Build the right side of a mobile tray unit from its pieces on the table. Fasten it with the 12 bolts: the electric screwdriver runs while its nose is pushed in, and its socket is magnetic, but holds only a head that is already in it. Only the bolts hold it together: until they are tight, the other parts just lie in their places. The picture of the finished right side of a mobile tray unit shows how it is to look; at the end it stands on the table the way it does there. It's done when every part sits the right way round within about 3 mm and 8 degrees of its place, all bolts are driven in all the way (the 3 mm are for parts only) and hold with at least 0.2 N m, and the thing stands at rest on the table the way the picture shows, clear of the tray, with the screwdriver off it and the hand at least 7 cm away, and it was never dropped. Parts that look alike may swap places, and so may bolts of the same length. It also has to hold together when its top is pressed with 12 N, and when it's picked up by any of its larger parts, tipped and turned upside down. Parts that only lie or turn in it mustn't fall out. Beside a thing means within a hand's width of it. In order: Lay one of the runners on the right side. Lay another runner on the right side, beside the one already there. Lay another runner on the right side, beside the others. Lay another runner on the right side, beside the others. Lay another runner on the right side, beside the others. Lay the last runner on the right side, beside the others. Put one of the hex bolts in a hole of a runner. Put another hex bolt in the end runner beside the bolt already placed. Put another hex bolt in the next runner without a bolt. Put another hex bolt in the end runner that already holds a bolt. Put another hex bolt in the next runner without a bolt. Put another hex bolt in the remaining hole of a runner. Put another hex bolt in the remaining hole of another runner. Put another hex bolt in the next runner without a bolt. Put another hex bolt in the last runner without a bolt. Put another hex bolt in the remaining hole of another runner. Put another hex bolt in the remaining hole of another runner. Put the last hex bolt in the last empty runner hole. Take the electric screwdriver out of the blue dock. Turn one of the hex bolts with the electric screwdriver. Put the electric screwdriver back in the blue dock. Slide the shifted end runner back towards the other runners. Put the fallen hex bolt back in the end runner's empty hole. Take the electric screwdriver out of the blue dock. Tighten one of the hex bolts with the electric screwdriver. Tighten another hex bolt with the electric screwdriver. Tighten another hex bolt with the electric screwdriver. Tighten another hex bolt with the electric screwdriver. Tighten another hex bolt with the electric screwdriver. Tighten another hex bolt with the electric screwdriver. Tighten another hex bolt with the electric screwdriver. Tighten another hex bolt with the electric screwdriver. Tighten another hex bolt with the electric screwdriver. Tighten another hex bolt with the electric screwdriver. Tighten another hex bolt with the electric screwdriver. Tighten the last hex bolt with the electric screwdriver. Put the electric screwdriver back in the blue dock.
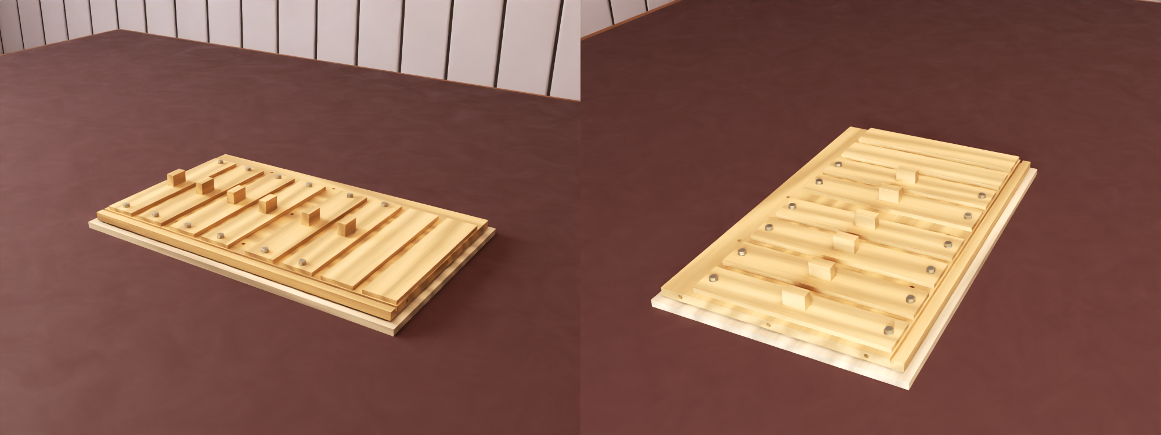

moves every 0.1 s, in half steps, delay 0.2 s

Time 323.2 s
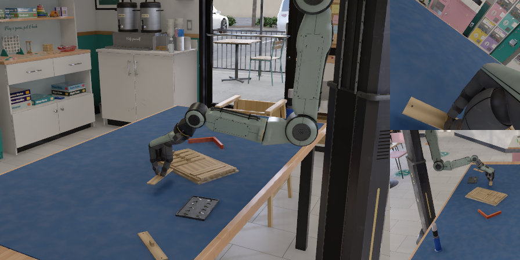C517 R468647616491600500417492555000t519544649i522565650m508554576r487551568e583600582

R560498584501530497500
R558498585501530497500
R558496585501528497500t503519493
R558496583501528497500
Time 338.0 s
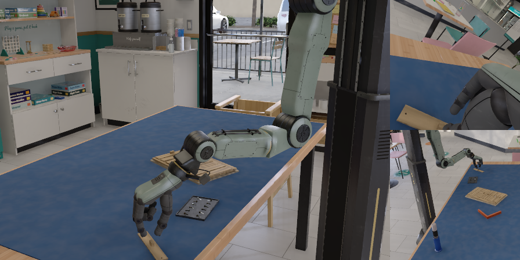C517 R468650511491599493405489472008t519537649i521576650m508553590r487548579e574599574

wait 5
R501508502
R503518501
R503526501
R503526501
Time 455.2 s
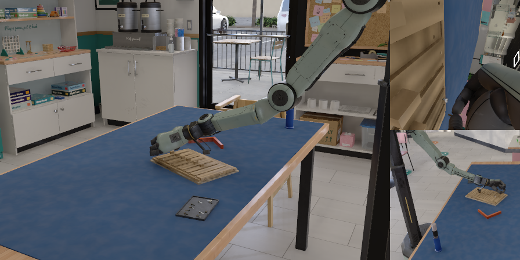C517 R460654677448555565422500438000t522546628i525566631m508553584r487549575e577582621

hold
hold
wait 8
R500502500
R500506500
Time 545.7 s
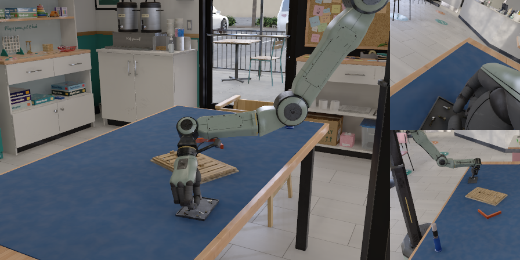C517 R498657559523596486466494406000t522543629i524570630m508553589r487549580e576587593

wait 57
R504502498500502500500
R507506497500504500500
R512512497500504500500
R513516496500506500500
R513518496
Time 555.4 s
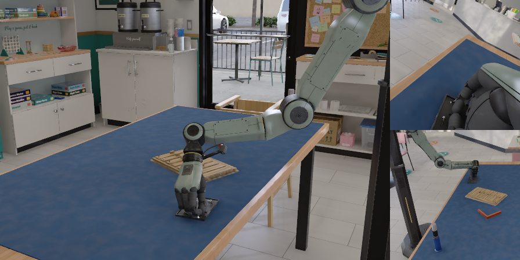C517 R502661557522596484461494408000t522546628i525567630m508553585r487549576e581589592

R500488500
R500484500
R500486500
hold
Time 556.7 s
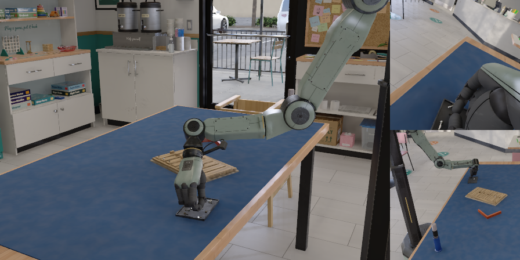C517 R502658557522596484461494408000t522546628i525567630m508553584r487550575e582590592

R489488543507506514500
R485486561509508520500
R482482573512508525500
R482480584516508528500
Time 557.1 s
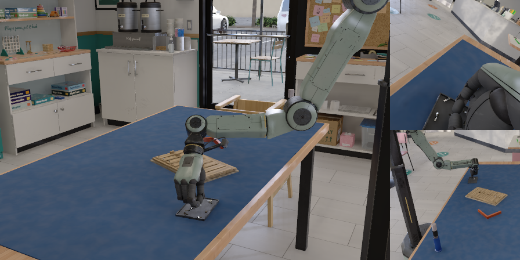C517 R500656563515598487459494409000t522546628i525567630m508553584r487550575e585591594

R482480588517510527500
R481484591518510529500
R481492589518510529500
R478496588518510529500
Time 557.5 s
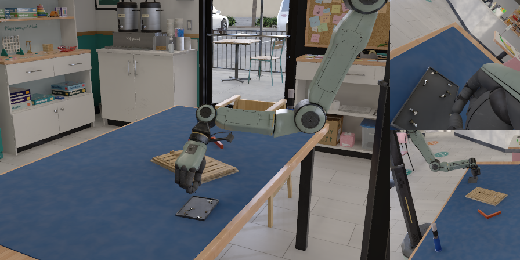C517 R496652581494600497454495411000t522546628i525567630m508553584r487550575e594594596

R479496590518510529500
R480494592520510528500
R481496589520510528500
R478494588520510528500
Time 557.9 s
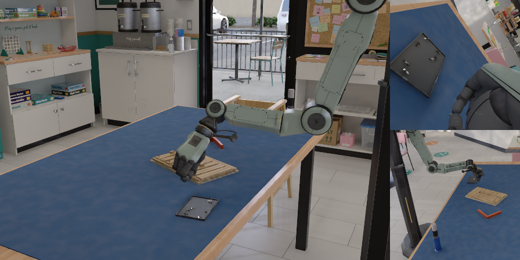C517 R491650602473596512448496414000t522546628i525567630m508553584r487550575e600596598

R478494588522510527500
R480494587523510529500
R480500587523510529500
R477506586524510526500
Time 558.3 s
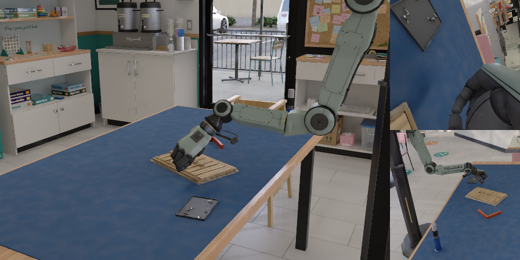C517 R486649623456585528443498418000t522546628i525567630m508553584r487550575e604597600

R476510585523510525500
R478512579520510524500
R483518566518508520500
R488522548516506515500
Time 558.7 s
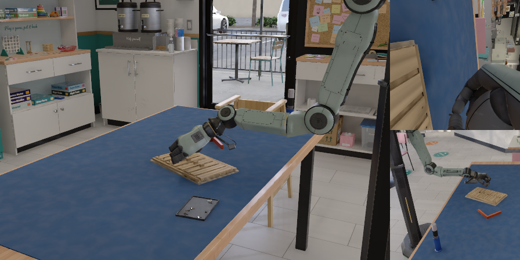C517 R481649643443568545438499422000t522546628i525567630m508553584r487550575e605597602

R492522530509504509500
R495520513504502505500
R498516505
R500510500
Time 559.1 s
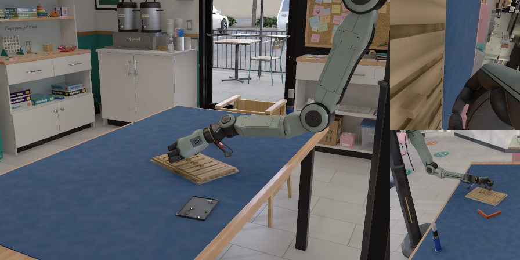C517 R478653654438556554434500425000t522546628i525567630m508553584r487550575e602596605

hold
R499502498
hold
hold
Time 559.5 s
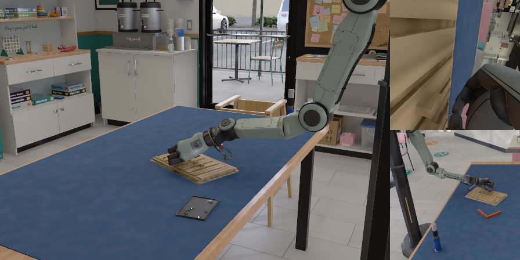C517 R478655655438555555434500425000t522546628i525567630m508553584r487550575e601596606

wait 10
R502500499
R502502499
hold
hold
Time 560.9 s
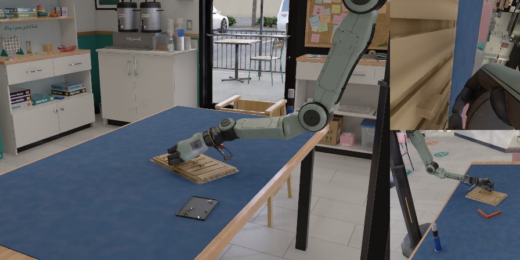C517 R478655655438555555434500425000t522546628i525567630m508553584r487550575e601596606

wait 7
R500502500
R500504500
R500504500
R500504500
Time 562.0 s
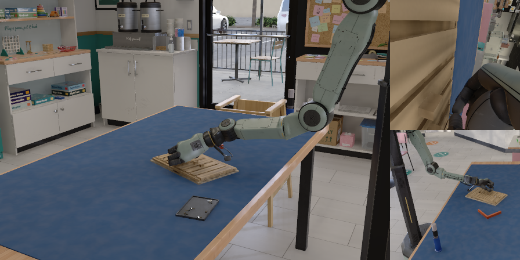C517 R478656655438555555434500425000t522546628i525567630m508553584r487550575e601596606

hold
hold
hold
hold
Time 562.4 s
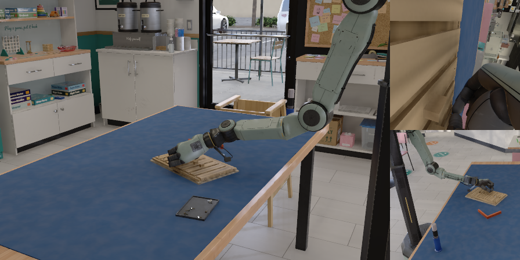C517 R478657655438555555434500425000t522546628i525567630m508553584r487550575e601596606

hold
hold
Rt500499500i500501500m500500501r500500501
hold
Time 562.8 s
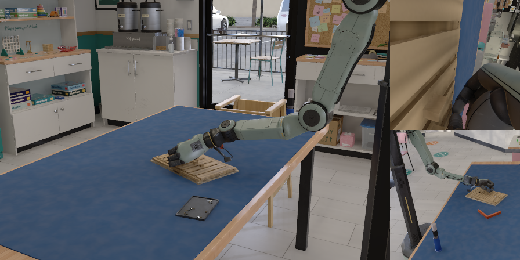C517 R478657655438555555434500425000t522546628i525567630m508553584r487550575e601596606

Rt500498500i500503500m500500502r500499502
R500498500i499502500m500500503r500499502
R502494499t500498501r500499503
R504490498m500500503
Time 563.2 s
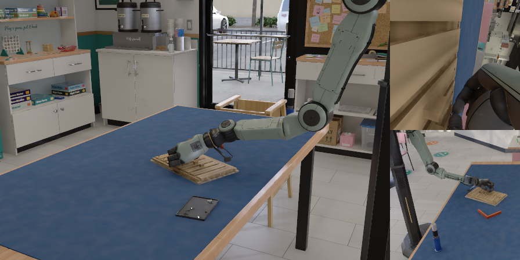C517 R478657655438555555434500425000t522545628i525568630m508553585r487549576e601596606

R504486498i500501501r500500502
R503482496
R503478496
R503484496
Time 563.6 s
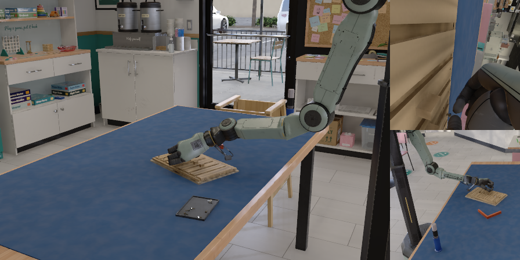C517 R478655655438555555434500425000t522543629i524569630m508553589r487548579e602596605

hold
R500498500
hold
hold
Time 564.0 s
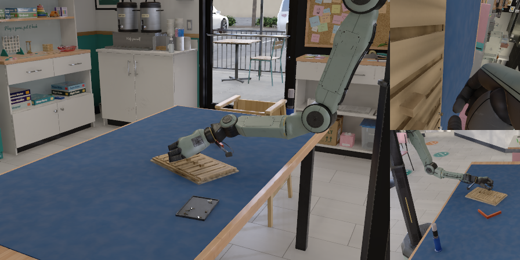C517 R479651654438555555434500425000t522543629i524570631m508553589r487548579e604597605

hold
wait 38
R500500491497498499500
R503500479496494495500
R505500460492490488500
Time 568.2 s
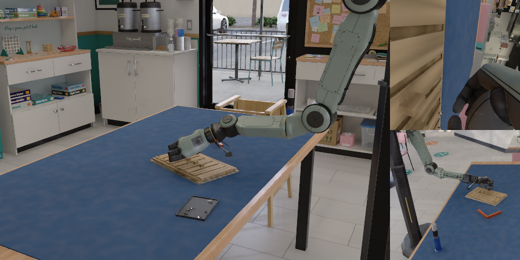C517 R479651654438556555434500425000t522543629i524570631m508553589r487548579e604597604

R508500443488486484500
R511502430486484480500
R513504421484480476500
R513504416483478475500
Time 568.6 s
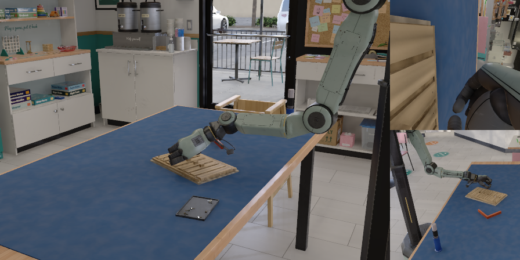C517 R480652643439565545441501419000t522543629i524570631m508553589r487548579e604597603

R512504414483478473500
R514504413484478472500
R516504413486480471500
R514504409486480471500
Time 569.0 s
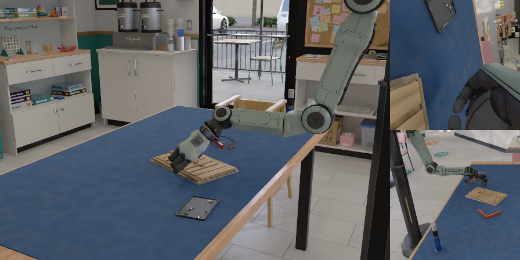C517 R483653624447580527454500411000t522543629i524570631m508553589r487548579e602596602

R510500409488478470500
R508500410490478469500
R510504409490478469500
R510506409490478469500
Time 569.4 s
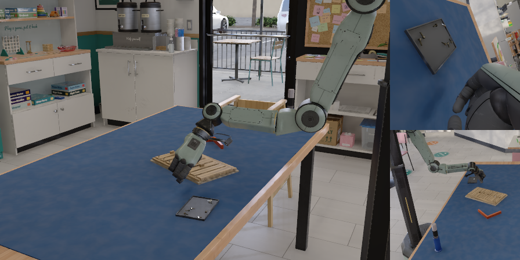C517 R486654604463592513469501405000t522543629i524570631m508553589r487548579e596595601

R509506412492478469500
R509506412493478468500
R507506412494480469500
R506504420496482473500
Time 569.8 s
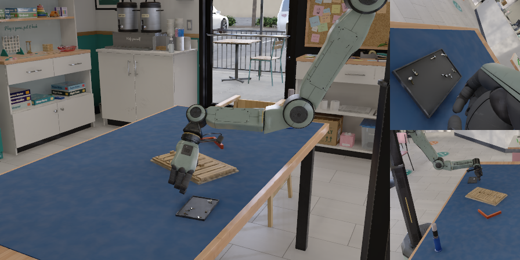C517 R489655584484599503485501401000t522543629i524570631m508553589r487548579e584590599

R508502429497484475500
R506502448498488481500
R502502468499492489500
R502500486
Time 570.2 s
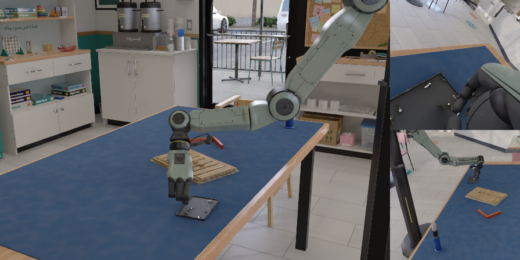C517 R491656567504600500498500400000t522543629i524570631m508553589r487548579e570583594

R502500495
R500500500
hold
hold
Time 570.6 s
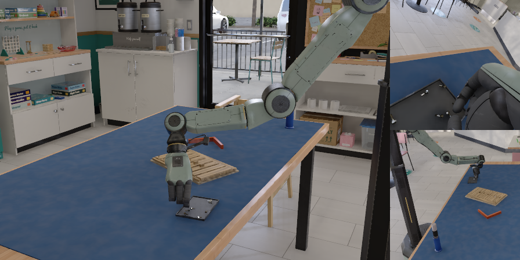C517 R491657564507600500501500400000t522543629i524570631m508553589r487548579e566580592

hold
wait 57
R504504500
R514510502
R519516502
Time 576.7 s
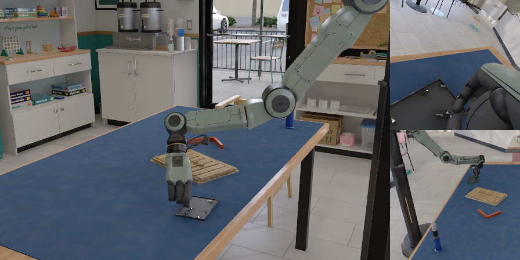C517 R491657564507600500500500400000t522543629i524570631m508553589r487548579e566580592

R517520503
R510514506
R503508512
R501502515
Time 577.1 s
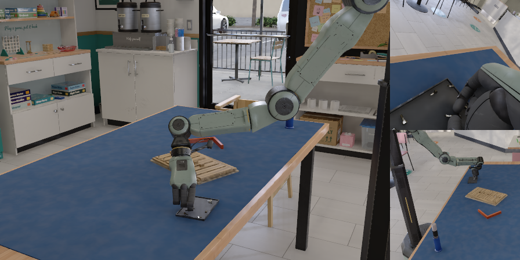C517 R495660565507600500500500400000t522543629i524570631m508553589r487548579e569582593

R500500518
R498494514499502498500
R497484508498504496500
R496482502497510493500
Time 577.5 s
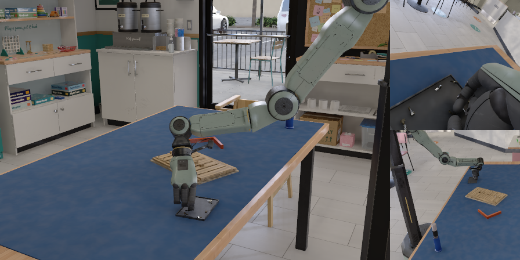C517 R495661568507600499500499400000t522543629i524570631m508553589r487548579e569582594

R494488501495518489500
R489492501493526486500
R487496502492528484500
R489498501492526484500
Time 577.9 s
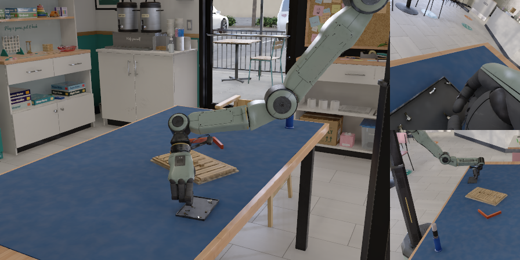C517 R494657569514599495489497401000t522543629i524570631m508553589r487548579e568582595

R494498501494522487500
R496496500497514493500
hold
hold
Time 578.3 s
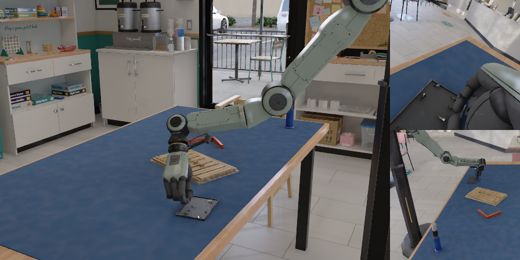C517 R492657568523596487471494405000t522543629i524570631m508553589r487548579e566580597

R500500500500500500500
hold
hold
R500500500
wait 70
R502502499500502500500
R504504500500506500500
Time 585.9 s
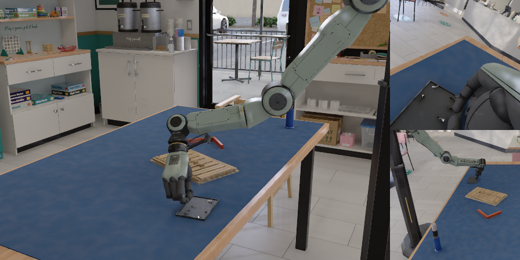C517 R492657568523596486470494405000t522543629i524570631m508553589r487548579e566580597

R509508500500512500500
R515514499500518500500
R517518499500518500500
R513518498500512500500
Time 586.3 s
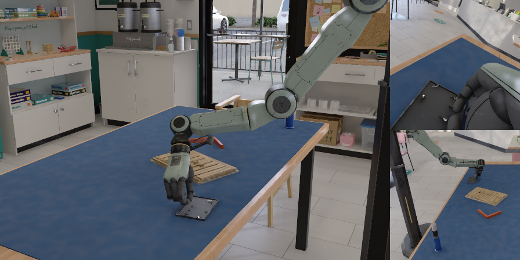C517 R493658568522596485463494407000t522543629i524570631m508553589r487548579e569582597

R506514499500506500500
R500510500
R500506500
hold
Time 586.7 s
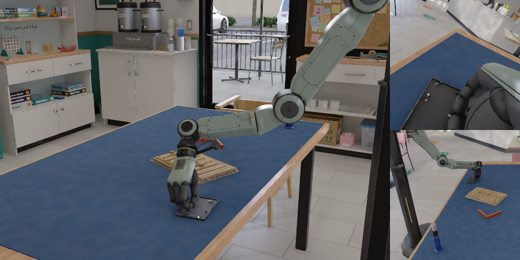C517 R495661568521596483456494410000t522543629i524570631m508553589r487548579e575586597

R502502499
hold
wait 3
Rt500499501
R502500499
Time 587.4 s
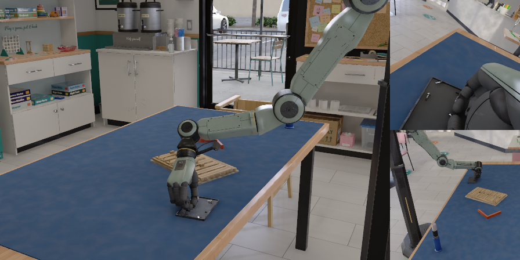C517 R495662568521596483456494410000t522544628i524570631m508553589r487548579e575586597

R502498499
R502498499
R502502499t500499500
R500504500t500500499
hold
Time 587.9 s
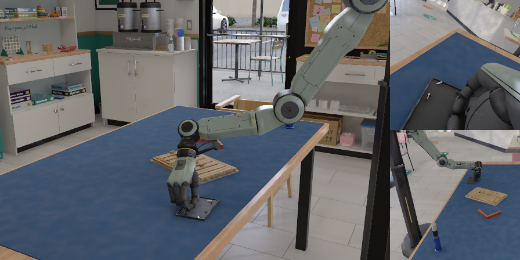C517 R496661568521596483456494410000t522543629i524570631m508553589r487548579e575586597

hold
hold
hold
Rt499500501
hold
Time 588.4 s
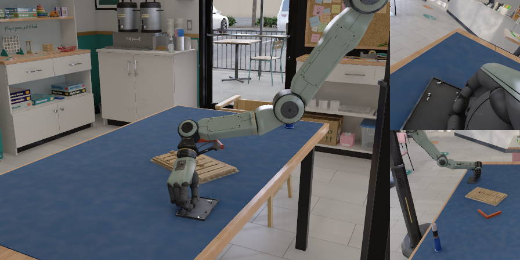C517 R496662568521596483456494410000t522543628i524570631m508553589r487548579e575586597

Ri500499500
Rt500503501i501496500
Rt500504500i501495500
Rt500504500i500495500
Rt499500500i500498500
Rt500500499i500498498m500500499r500500499
Rm500500497r500500497
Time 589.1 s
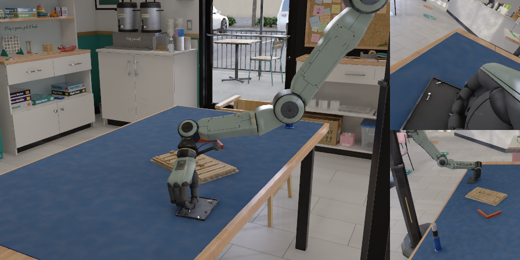C517 R496662568521596483456494410000t523546629i525566631m508553589r487548579e575586597

R500500500i500499499m500500496
Rr500500497
R500496500m500500498
R500494500
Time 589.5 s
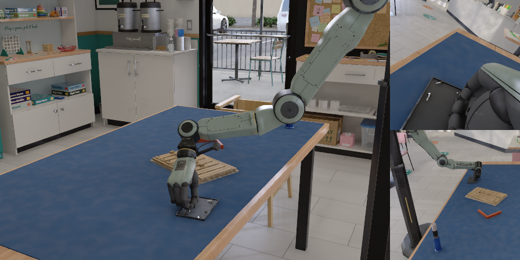C517 R495662568521596483456494410000t522545628i525566630m508553587r487549577e575586597

R500492500r500501499
R500490500m500500499
R500486500
R500484500
